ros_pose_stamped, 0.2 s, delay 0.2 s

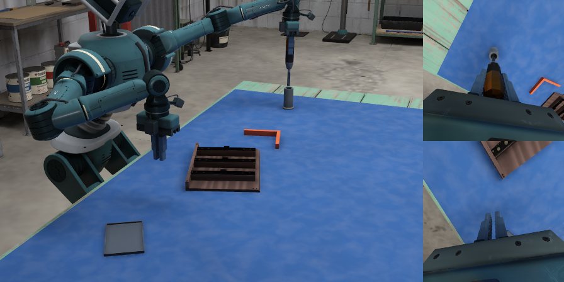R 375 -330 130, 0 1 -100, 100 -5 0, 9. L 478 583 241, -1 -1 -100, 42 -91 1, 32. Base. Camera 1099 -1607 747, -38 85 -37, 92 40 -1
right_pose: {position: {x: 0.3754, y: -0.3297, z: 0.1303}, orientation: {x: -0.724, y: -0.690, z: -0.001, w: 0.004}}
right_gripper: {position: 0.0085}
left_pose: {position: {x: 0.4779, y: 0.5830, z: 0.2412}, orientation: {x: 0.976, y: 0.217, z: -0.006, w: 0.006}}
left_gripper: {position: 0.0316}
base: {forward: 0.0000, left: 0.0000, turn_left: 0.000}

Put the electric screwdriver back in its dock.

right_pose: {position: {x: 0.3751, y: -0.3299, z: 0.1304}, orientation: {x: -0.724, y: -0.690, z: -0.001, w: 0.004}}
right_gripper: {position: 0.0093}
left_pose: {position: {x: 0.4783, y: 0.5823, z: 0.2263}, orientation: {x: 0.976, y: 0.217, z: -0.005, w: 0.006}}
left_gripper: {position: 0.0001}
base: {forward: -0.0001, left: -0.0002, turn_left: 0.000}
